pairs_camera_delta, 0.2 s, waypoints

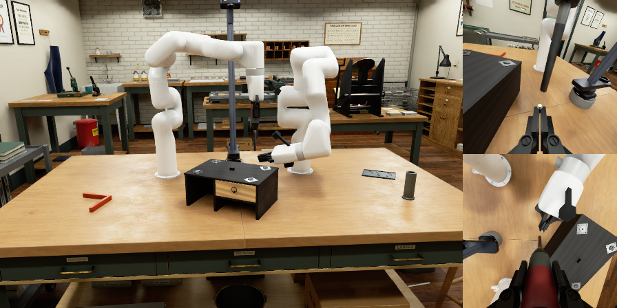R 101 -178 1512, 3 96 27, 8 27 -96, 36. L 141 16 1553, -90 16 41, 31 -43 85, 2. Camera 585, -1 -96 -27

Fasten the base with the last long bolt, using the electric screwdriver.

R: position x=-1 y=-2 z=+0 rotation rx=-0.2 ry=+0.0 rz=+0.2 grip=-36 | L: position x=-4 y=-4 z=+1 rotation rx=+0.1 ry=-0.1 rz=-0.1 grip=-2
